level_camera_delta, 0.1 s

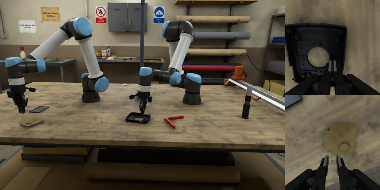R -711 404 1073, 0 100 -1, 86 -1 -52, 19. L 5 468 1187, -6 100 -5, 22 6 97, 1. Camera 1260, 0 28 96, 100 -1 0

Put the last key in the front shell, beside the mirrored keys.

R500500500 L498501499503500495499
